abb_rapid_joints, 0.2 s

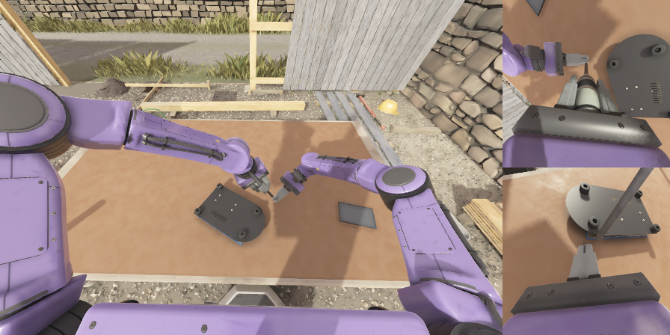R joints 86 23 48 59 13 -84 48, 501 -99 65, -44 65 -62, 51 75 42, 2. L joints 129 15 46 109 -51 -33 104, 469 -27 217, 18 -38 -91, -39 82 -42, 34. Torso joints 774. Base. Camera 127 2 726, 64 1 -77, 2 -100 0
T_ROB_R: MoveAbsJ [86.5,23.3,47.6,59.0,13.2,-84.0,47.6], vmax, fine, tool0;
T_ROB_R: g_MoveTo 1.8;
T_ROB_L: MoveAbsJ [129.2,14.8,46.1,109.3,-51.4,-32.6,103.5], vmax, fine, tool0;
T_ROB_L: g_MoveTo 34.2;
Set_torso [774.5];
Set_base [0.0,0.0,0.0];

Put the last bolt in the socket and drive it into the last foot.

T_ROB_R: MoveAbsJ [85.1,25.7,47.3,59.6,18.6,-82.4,68.3], vmax, fine, tool0;
T_ROB_R: g_MoveTo 0.0;
T_ROB_L: MoveAbsJ [128.8,14.7,45.8,109.4,-52.2,-32.0,103.9], vmax, fine, tool0;
T_ROB_L: g_MoveTo 9.9;
Set_torso [779.2];
Set_base [-0.1,0.0,0.0];
